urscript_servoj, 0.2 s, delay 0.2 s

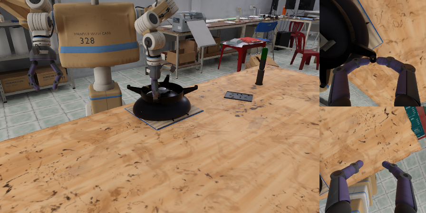R joints 130 26 -121 110 -67 8 -90, 458 -240 220, 33 -6 -94, -18 -98 0, 46, tips 0 -31 146, 0 31 147. L joints 110 5 -124 62 -69 30 -43, 495 174 135, 0 -1 -100, 98 -18 0, 13, tips 0 16 129, 0 -14 130. Torso joints 453. Base. Camera 1396 -83 542, -86 27 -43, 30 95 0
servoj([2.2754, 0.4575, -2.1188, 1.9189, -1.1620, 0.1319, -1.5699]) # right
rq_move(162) # right
set_thumb([0.000, -0.031, 0.146]) # right
set_index([0.000, 0.031, 0.147]) # right
servoj([1.9134, 0.0846, -2.1581, 1.0853, -1.2011, 0.5307, -0.7443]) # left
rq_move(229) # left
set_thumb([0.000, 0.016, 0.129]) # left
set_index([0.000, -0.014, 0.130]) # left
set_torso([0.453])
set_base([0.000, 0.000, 0.0000])

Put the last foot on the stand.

servoj([1.8892, 0.0770, -2.1659, 1.0677, -1.1860, 0.5213, -0.7464]) # left
rq_move(233) # left
set_index([0.000, -0.013, 0.130]) # left
